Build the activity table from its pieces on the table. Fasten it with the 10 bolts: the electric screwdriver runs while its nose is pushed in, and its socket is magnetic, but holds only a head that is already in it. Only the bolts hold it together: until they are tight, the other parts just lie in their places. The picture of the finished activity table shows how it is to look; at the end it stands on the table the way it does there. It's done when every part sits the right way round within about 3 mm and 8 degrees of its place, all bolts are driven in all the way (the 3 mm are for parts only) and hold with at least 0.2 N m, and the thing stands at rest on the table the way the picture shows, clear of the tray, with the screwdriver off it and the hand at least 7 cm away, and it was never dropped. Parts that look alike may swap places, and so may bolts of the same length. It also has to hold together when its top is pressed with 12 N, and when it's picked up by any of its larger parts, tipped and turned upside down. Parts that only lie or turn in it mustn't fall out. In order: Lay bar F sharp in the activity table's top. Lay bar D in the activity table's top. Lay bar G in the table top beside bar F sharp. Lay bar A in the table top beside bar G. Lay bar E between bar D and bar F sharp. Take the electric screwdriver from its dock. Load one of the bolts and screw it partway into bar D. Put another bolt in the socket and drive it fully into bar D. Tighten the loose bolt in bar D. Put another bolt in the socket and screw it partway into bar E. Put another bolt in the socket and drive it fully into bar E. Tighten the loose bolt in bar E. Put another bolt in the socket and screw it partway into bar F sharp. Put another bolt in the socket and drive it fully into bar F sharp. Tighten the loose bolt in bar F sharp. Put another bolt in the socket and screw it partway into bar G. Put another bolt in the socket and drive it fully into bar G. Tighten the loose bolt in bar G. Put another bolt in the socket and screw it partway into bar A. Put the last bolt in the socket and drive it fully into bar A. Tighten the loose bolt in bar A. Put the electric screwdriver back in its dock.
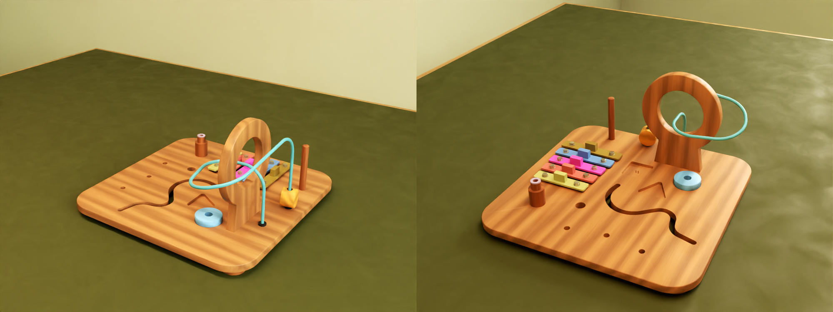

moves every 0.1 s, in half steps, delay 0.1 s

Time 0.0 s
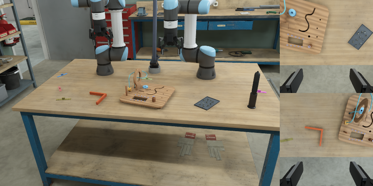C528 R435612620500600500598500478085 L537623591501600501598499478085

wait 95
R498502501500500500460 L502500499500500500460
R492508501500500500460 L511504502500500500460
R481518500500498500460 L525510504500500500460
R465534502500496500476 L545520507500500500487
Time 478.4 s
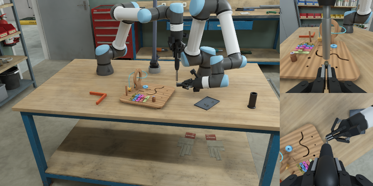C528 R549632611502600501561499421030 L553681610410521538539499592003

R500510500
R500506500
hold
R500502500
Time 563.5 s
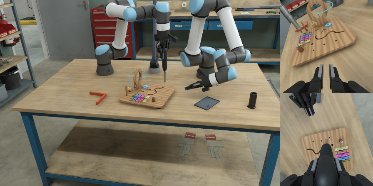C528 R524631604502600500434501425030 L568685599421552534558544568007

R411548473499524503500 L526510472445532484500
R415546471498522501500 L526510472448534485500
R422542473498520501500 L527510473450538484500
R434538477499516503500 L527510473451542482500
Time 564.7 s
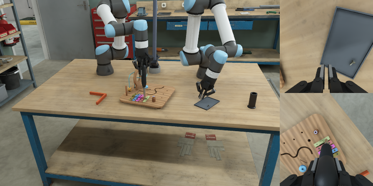C528 R496650594501600498418499443030 L586691580477597511577525441006

L525510474480550473500
L522512477483544476500
L517514483487534481500
L511516490493524486500
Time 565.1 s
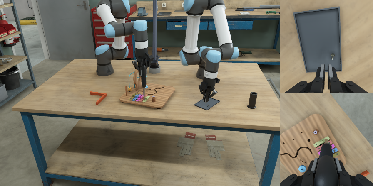C528 R496650594501600498418499443030 L591694575496600503556505417006

L504516494497514491500
L503516497498506494500
hold
hold
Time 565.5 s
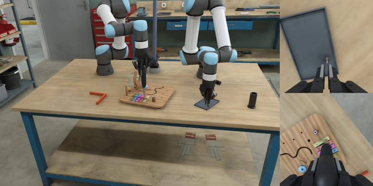C528 R496650594501600498418499443030 L592697574500600502550501414006

hold
hold
hold
hold
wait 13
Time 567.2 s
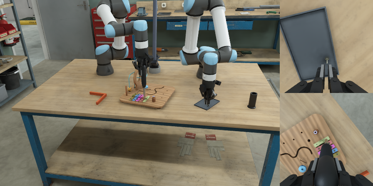C528 R496650594501600498418499443030 L592697574501600501550501414006

hold
hold
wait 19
L500502500
R501502502 L500506500498502501500
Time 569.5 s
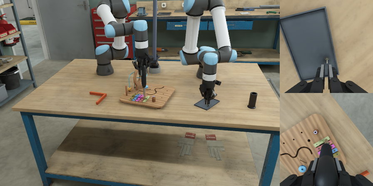C528 R496650594501600498418499443030 L592697574501600501550501414006

R501506502 L499510498500504500500
R500506500 L499512498
R500504500 L501510497500502500500
R500504500 L502510499
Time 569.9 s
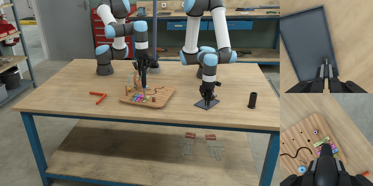C528 R496652594501600498418499443030 L592699574501600501549501413006

R500504500 L501508502
L501508502
R500500500 L500506500
R500500500
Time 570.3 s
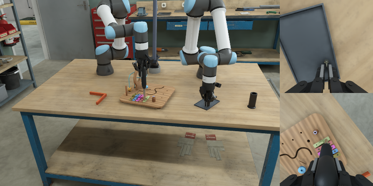C528 R496653594501600498418499443030 L592700574500600501548501412006

L500502500
hold
hold
hold
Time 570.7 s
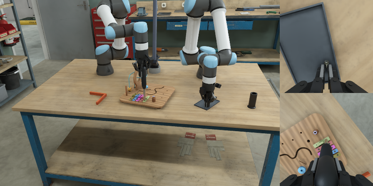C528 R496653594501600498418499443030 L592701574500600501548501412006

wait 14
R500500500 L500500500500500500494
hold
R502502499
R502502499
R500504500
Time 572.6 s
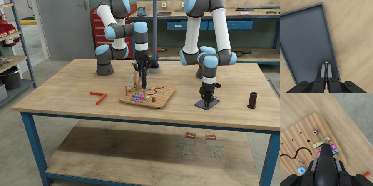C528 R496653594501600498418499443030 L592701574500600501548501412003

R500502500
R500502500
hold
R500500500
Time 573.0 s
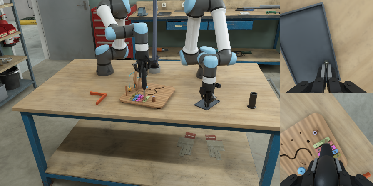C528 R496654594500600498418499443030 L592701574500600501548501412003

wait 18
R500502500 L500492500
R500504500 L500480500
R500508500 L497470503501494504500
R500508500 L491464510505484509500
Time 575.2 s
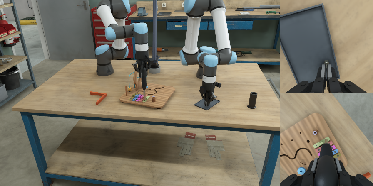C528 R496654594501600498418499443030 L592699574500600501548500412003

R500508500 L485468516510470516500
L477480523514456522500
L470490530521446529500
L467492533525444529500
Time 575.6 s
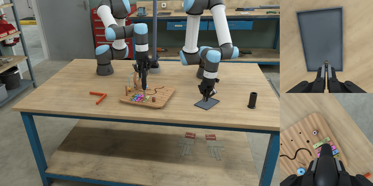C528 R496655594500600498418499443030 L588693578487599507569514429003

R500508500 L469492531529444528500
L469492531531444527500
L469492531535446526500
L469490531539448524500
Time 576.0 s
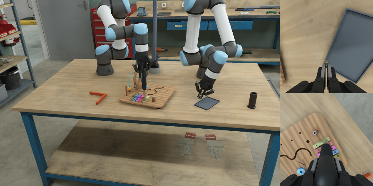C528 R496655594500600498418499443030 L582691584466593515585537463003

L469490531542450523500
L469490531546452522500
L469490531548456521500
L469492531549458518500
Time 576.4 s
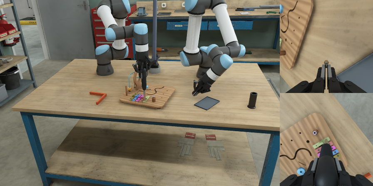C528 R496655594500600498418499443030 L575689591444580524583555510003

L469492531553460517500
L469490531556462518500
R500504500 L469490531557464518500
R501500502 L470492530559468515500
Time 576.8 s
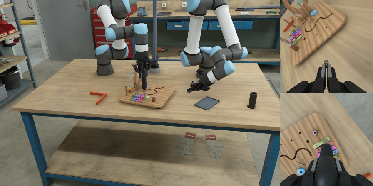C528 R496655594500600498418499443030 L568686598427561532566551555003

R501498502 L470492530562472514500
R500498500 L470492530562476514500
R500498500 L470492528555482512500
L473492525546486509500
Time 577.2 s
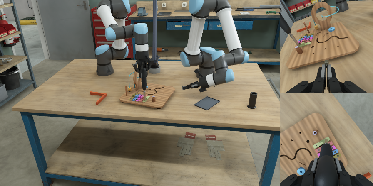C528 R496655594500600498418499443030 L561684604415538536547524585003

L476492521536492506500
L478492516524494506500
L481494511514498503500
L484494508507498502500
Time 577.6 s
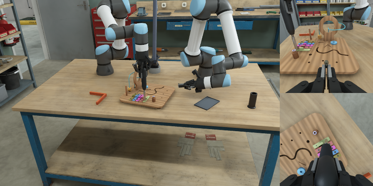C528 R496655595500600498418499443030 L555682609410522538539501592003

L488496507
hold
hold
hold
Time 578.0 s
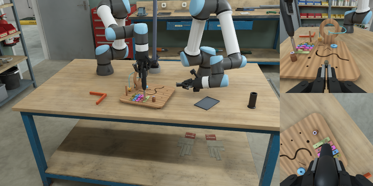C528 R496655595500600498418499443030 L553681610410521538539499592003

hold
hold
hold
hold
R500494500
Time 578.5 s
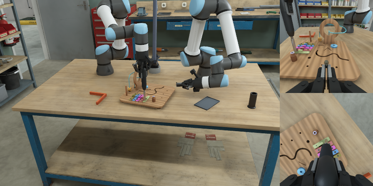C528 R496655595500600498418499443030 L553681610410521538539499592003

R500488500
R503476501500496500500
R510466503500492500500
R522468507500482500500
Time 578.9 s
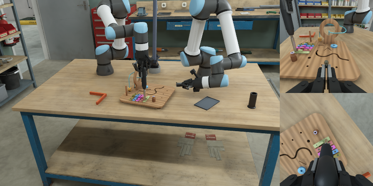C528 R496653595501600498419499442030 L553681610410521538539499592003

R538474512500466500500
R555474516502452499500
R566472519502442499500
R571472521500438500500
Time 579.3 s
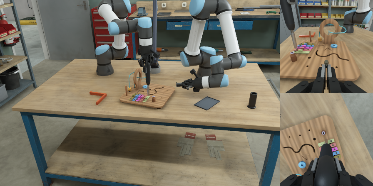C528 R504647597501600498435499424030 L553681610410521538539499592003

R572472523500438500500
R572470523500438500500
R571470521502436499500
R571470521502436499500
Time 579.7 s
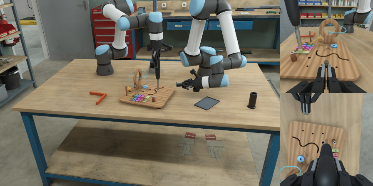C528 R520641602501600499477499403030 L553681610410521538539499592003

R571470521502438499500
R570470522499440498500
R565474521499444498500
R557478518501450497500
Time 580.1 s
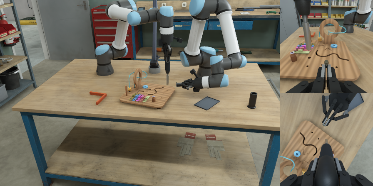C528 R537633607501600500529500404030 L553681610410521538539499592003

R548482515501458497500
R536488510499468498500
R529494509500476500500
R519500506500484500500
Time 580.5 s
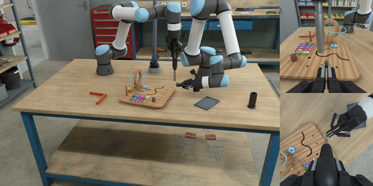C528 R546630610502600501554500416030 L553681610410521538539499592003

R510506505502490499500
R505504502
hold
hold
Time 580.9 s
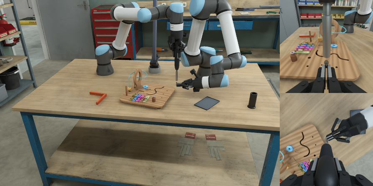C528 R549631611502600502561500421030 L553681610410521538539499592003

R500498500
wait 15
R500504500
R499510498
R497510499
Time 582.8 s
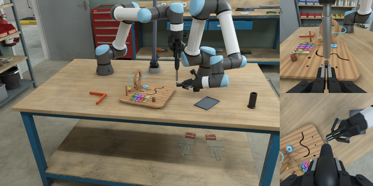C528 R549632611502600501561500421030 L553681610410521538539499592003

R498508501
R500506500
R502504499
hold
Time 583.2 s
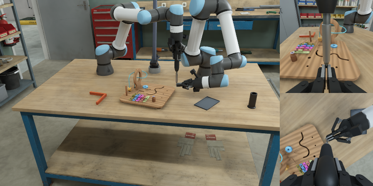C528 R549634611502600501561500421030 L553681610410521538539499592003

R500500500
hold
hold
L500498500
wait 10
R500502500500514500500
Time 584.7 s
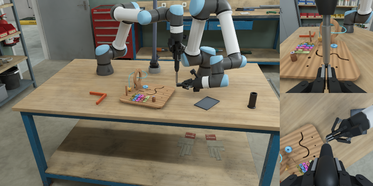C528 R549634610502600502561500421030 L553681610410522538539499592003

R498502501500530500500
R498502501500538500500
R500502500501538502500
R500502500501538502500
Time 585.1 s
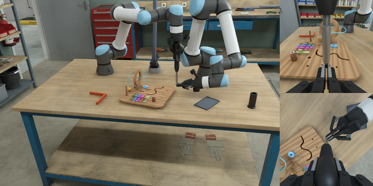C528 R549635611502600501545500411030 L553681610410522538539499592003

R500502500500538500500
R500500500500540500500
R500500500500540500500
R500498500500538500500
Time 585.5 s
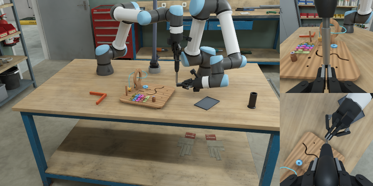C528 R549635611502600502518501402030 L553681610410521538539499592003

R500498500501538502500
R500498500501538502500
R498498501498540501500
R500498500498540501500
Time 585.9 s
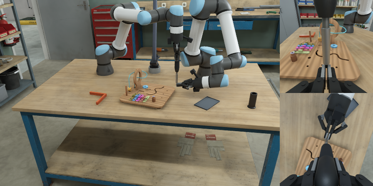C528 R549635611502600502484502401030 L553681610410521538539499592003

R500498500501538502500
R500498500501538502500
R501498502498538501500
R501498502498526501500
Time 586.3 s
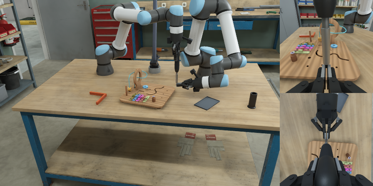C528 R549635611502600502460502409030 L553681610410521538539499592003

R500500500
R499502498500494500500
R499502498500486500500 L500500500
R500502500498488501500
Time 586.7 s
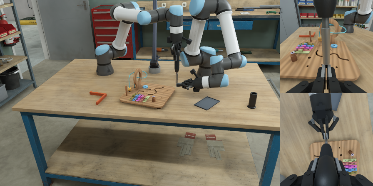C528 R549635611502600501451502413030 L553681610410522538539499592003

hold
R500500500
hold
hold
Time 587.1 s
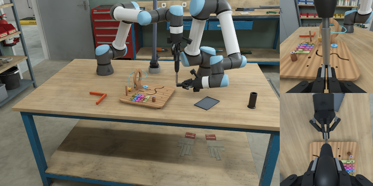C528 R549635611502600501456502410030 L553682610410522538539499592003

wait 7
L500498500501500502514
L500500500500500500506
L500500500500500500500
hold
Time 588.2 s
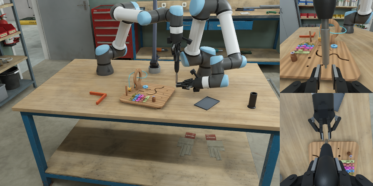C528 R549636611501600501456502410030 L553681610410521538539499592013

hold
hold
hold
R500498500502500499500
hold
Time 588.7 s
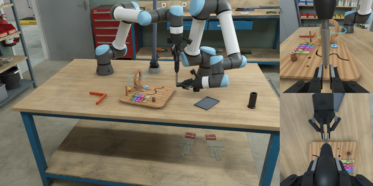C528 R549636611501600501456501410030 L553681610410521538539499592012

hold
R500498500
hold
hold
hold
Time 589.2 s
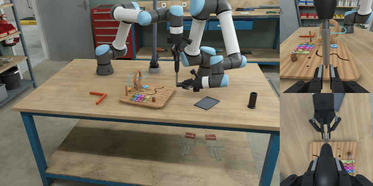C528 R549636611502600502456502410030 L553681610410521538539499592012

hold
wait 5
L502500499
R500490500 L511500496
R498480501 L523500492
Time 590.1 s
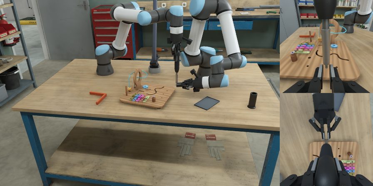C528 R549635611502600502456502410030 L553681610410521538539499592012

R491474499500502500500 L537498485
R484476497500506500500 L549494478
R464492496500512500500 L563488473
R445510494498518501500 L572484470
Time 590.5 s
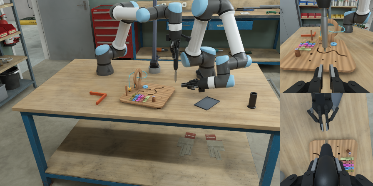C528 R546631611502600501453502412030 L562680606410521538538499592012

R425522493498522501500 L570484470
R413528493498526501500 L558486477
R407532491498528501500 L539488484
R407532491499528503500 L524492489
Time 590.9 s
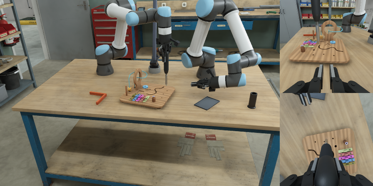C528 R527638609502600500436501423030 L577677600410521537538499592012

R412530491499528503500 L511498496
R419526493498526501500
R432524495498520501500 L500500500
R445520494501516502500
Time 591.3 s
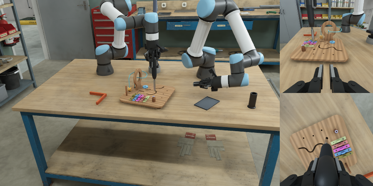C528 R509644607502600498423500437030 L578676600410521538539499592012

R462516495501512502500
R476512498500508500500
R482512498498506501500
R487512498
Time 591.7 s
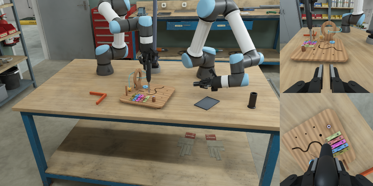C528 R503648607501600498418500442030 L578676600410521538539499592012

R491512499500502500500
R496510499500502500500
hold
R500500500
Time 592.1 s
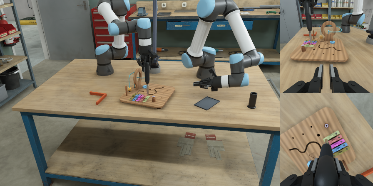C528 R501650606501600498418500443030 L578676600410521538539499592012

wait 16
R500500500
R500504500
R500506500
R500506500
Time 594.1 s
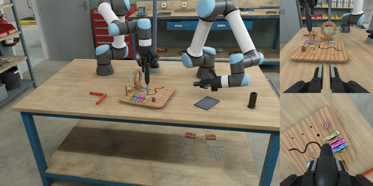C528 R501651606501600498418500443030 L578676600410521538539499592012

R500504500
R500504500
R500504500
hold
